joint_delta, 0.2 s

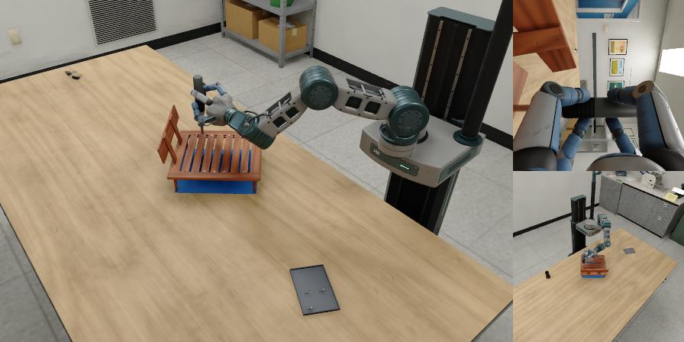R joints -25 64 65 76 63 -31 89, 508 -519 991, 1 -100 1, -71 0 71, 41, tips 0 -31 156, 32 0 156, 0 30 155, -29 0 155. Torso joints 568. Base. Camera 1289 658 1746, -52 -60 -61, -75 66 0

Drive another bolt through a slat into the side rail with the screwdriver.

R500500501500500499501485t498527487i473488487m488472485r539490475 B500500500
